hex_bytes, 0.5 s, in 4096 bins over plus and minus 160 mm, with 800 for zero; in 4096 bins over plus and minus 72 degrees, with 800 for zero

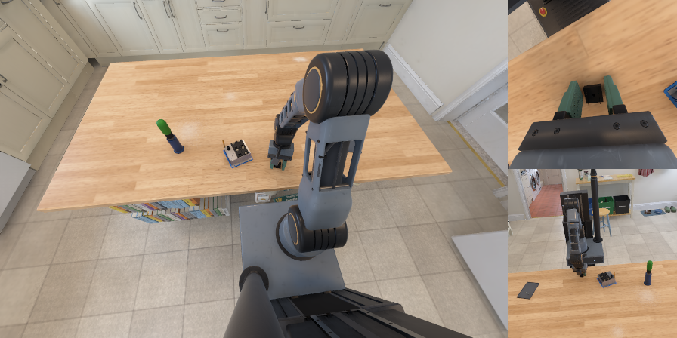R 102 631 355, -5 94 -34, -99 0 15, 37. Base. Camera 654, 0 88 47, 100 0 0

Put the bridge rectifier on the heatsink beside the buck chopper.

8048017F5800800800FFC800800800
